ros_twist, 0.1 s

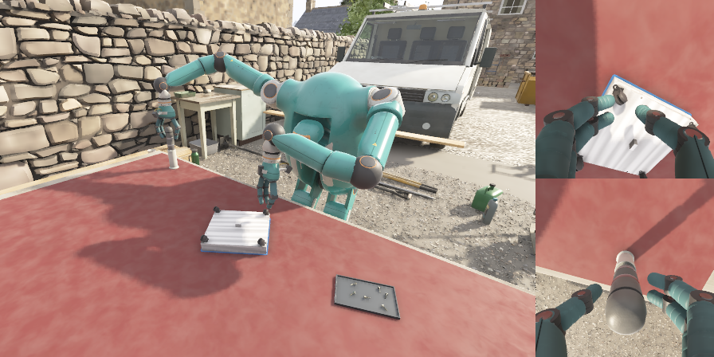R 323 -673 931, 0 0 -100, 34 -94 0, 53, tips 0 -36 146, 12 35 147, -12 34 147. L 408 1 842, 15 1 -99, 48 87 8, 24, tips 0 21 145, 12 -20 147, -12 -20 146. Base. Camera 1048 486 1312, -72 -55 -43, -61 79 2

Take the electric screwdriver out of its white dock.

right_twist: {linear: {x: -0.005, y: 0.010, z: -0.111}, angular: {x: 0.00, y: 0.00, z: 0.00}}
right_gripper: {position: 0.051}
right_thumb: {thumb_x: 0.000, thumb_y: 0.033, thumb_z: 0.000}
right_index: {index_x: 0.000, index_y: -0.021, index_z: -0.001}
right_middle: {middle_x: 0.000, middle_y: -0.033, middle_z: 0.000}
left_twist: {linear: {x: 0.000, y: 0.000, z: 0.000}, angular: {x: 0.00, y: 0.00, z: 0.00}}
left_gripper: {position: 0.024}
left_thumb: {thumb_x: 0.000, thumb_y: 0.000, thumb_z: 0.000}
left_index: {index_x: 0.000, index_y: 0.000, index_z: 0.000}
left_middle: {middle_x: 0.000, middle_y: 0.000, middle_z: 0.000}
cmd_vel: {linear: {x: 0.000, y: 0.000}, angular: {z: 0.00}}
